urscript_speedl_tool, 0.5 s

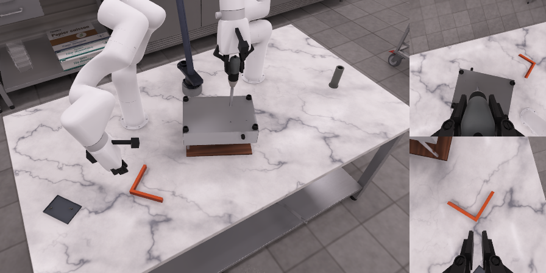R -281 863 629, 27 96 8, 25 1 -97, 13. L 98 632 870, 8 94 -33, -97 -1 -26, 36. Camera 1049, 0 75 66, 100 0 0

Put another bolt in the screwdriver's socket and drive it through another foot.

speedl(in_tool([-0.221, 0.000, 0.018, -0.07, -0.49, 0.43]), a=5) # right
rq_move(217) # right
speedl(in_tool([0.000, 0.000, 0.000, 0.00, 0.00, 0.00]), a=5) # left
rq_move(255) # left
